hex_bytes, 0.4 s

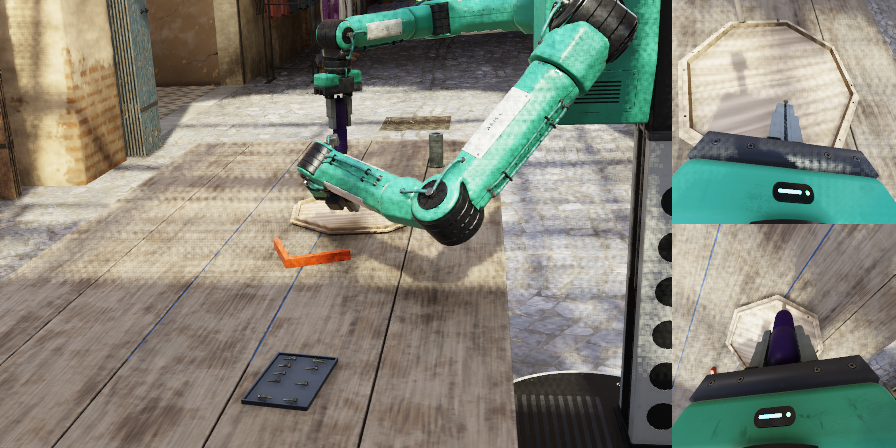R -11 400 2025, 0 100 -1, 81 1 58, 33. L 11 547 1809, 31 65 69, 92 -2 -40, 2. Base. Camera 589, -2 31 95, 100 5 0

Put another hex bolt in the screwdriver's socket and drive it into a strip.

80A7F6808800800800C987927F38A67F37FA831FFA800800800
